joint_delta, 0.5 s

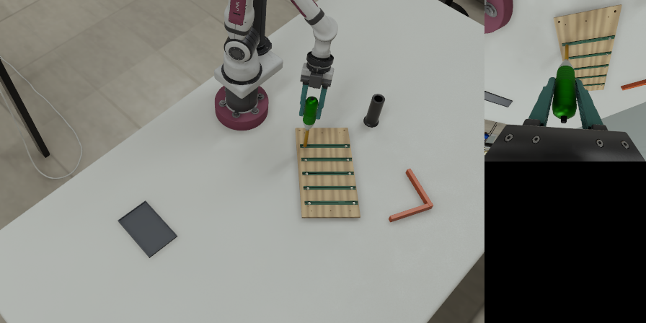R joints -25 -4 141 -43 53 92, 245 24 181, 19 -30 -94, 86 52 1, 36. Camera 769 -769 1345, -39 39 -83, 71 71 0

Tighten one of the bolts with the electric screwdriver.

R499500507503493505464
